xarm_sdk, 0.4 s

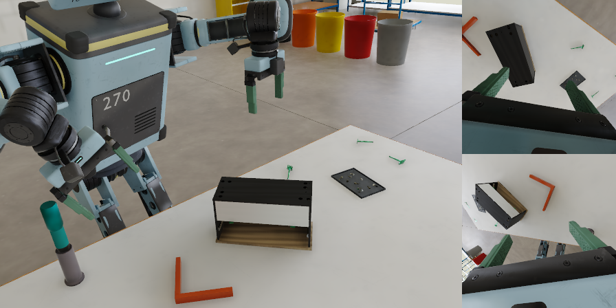R 443 -328 315, 8 45 -89, -17 -87 -46, 110. L 493 132 348, 1 0 -100, 0 100 0, 110. Base. Camera 1035 -656 716, -57 67 -48, 78 62 -7
right.set_servo_cartesian([442.8, -328.4, 315.0, -152.6, 0.6, -10.9])
right.set_gripper_position(850)
left.set_servo_cartesian([492.9, 131.5, 347.6, 179.9, 0.3, 180.0])
left.set_gripper_position(850)
base.move(0.0, 0.0, 0.0)

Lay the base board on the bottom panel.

right.set_servo_cartesian([440.9, -380.7, 305.9, -169.1, 0.6, -10.7])
left.set_servo_cartesian([492.9, 131.7, 345.1, 179.9, 0.1, 180.0])
base.move(0.1, 0.1, 0.0)
